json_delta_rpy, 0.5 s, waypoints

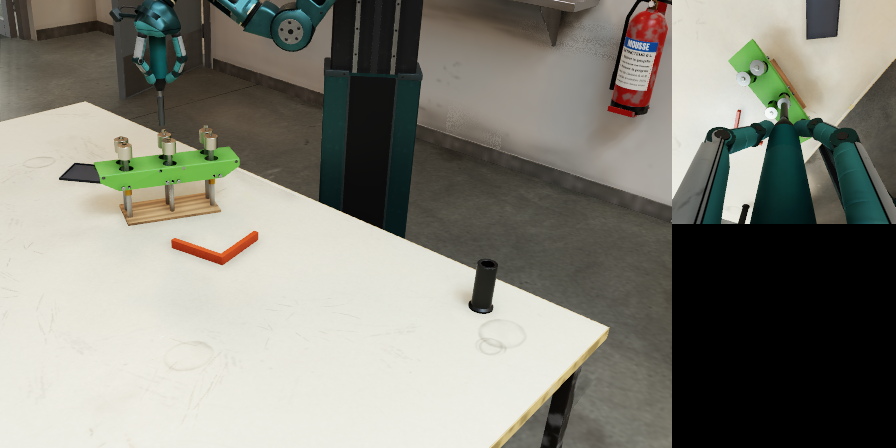R 102 -469 1073, 0 -1 -100, -76 65 -1, 26, tips 0 -22 152, 19 11 152, -17 10 152. Base. Camera 1713 -118 1572, -89 2 -46, 0 100 5

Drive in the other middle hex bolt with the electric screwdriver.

{"arm": {"position": {"x": -0.1, "y": 0.5, "z": -1.5}, "rotation": {"roll": 0.2, "pitch": 0.1, "yaw": -0.1}, "grip": 0.07, "thumb": {"thumb_x": 2.0, "thumb_y": 34.0, "thumb_z": -21.0}, "index": {"index_x": -35.0, "index_y": -32.5, "index_z": -35.6}, "middle": {"middle_x": 31.0, "middle_y": -15.0, "middle_z": -23.0}}, "base": {"forward": -0.3, "left": 0.0, "turn_left": 0.0}}
